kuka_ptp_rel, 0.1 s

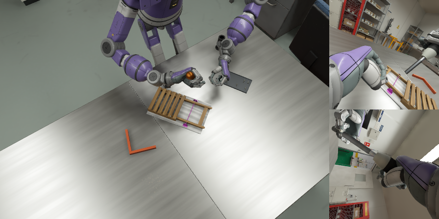R joints 20 41 -11 108 -22 28 0, 525 -178 253, 98 19 0, -17 87 47, 0, tips 35 63 103, 20 37 70, 5 36 69, -9 32 63. L joints 76 37 -99 99 125 23 3, 473 -65 110, 3 -90 -43, -99 3 -14, 0, tips 18 -41 106, 19 -53 108, 6 -45 63, -10 -43 56. Torso joints 456. Base. Camera 899 -590 1100, -39 22 -89, 55 84 -3

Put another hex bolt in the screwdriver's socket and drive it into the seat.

R: PTP_REL {A1 0.21, A2 -2.11, A3 0.07, A4 -0.65, A5 -0.07, A6 0.51, A7 -1.20}
L: PTP_REL {A1 -0.29, A2 -0.71, A3 -0.19, A4 0.18, A5 1.80, A6 1.56, A7 -0.48}
